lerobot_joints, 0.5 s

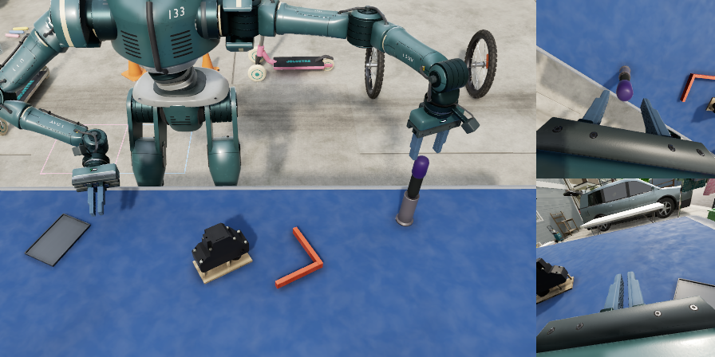R joints 32 52 -84 122 -44 -62 -81, 446 -151 109, 95 18 -24, 18 -98 -1, 9. L joints 94 79 -86 58 -94 98 0, 398 656 263, 0 0 -100, 37 -93 0, 55. Torso joints 409. Base. Camera 1233 290 1035, -69 -1 -72, 0 100 -1
{"right_j1.pos": 31.5, "right_j2.pos": 52.0, "right_j3.pos": -84.2, "right_j4.pos": 121.5, "right_j5.pos": -43.9, "right_j6.pos": -62.1, "right_j7.pos": -80.7, "right_grip.pos": 8, "left_j1.pos": 94.4, "left_j2.pos": 79.0, "left_j3.pos": -85.5, "left_j4.pos": 58.0, "left_j5.pos": -93.9, "left_j6.pos": 97.7, "left_j7.pos": 0.2, "left_grip.pos": 50, "t1.pos": 409.2, "forward.pos": 0.0, "left.pos": 0.0, "turn_left.pos": 0.0}

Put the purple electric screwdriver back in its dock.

{"done": true}
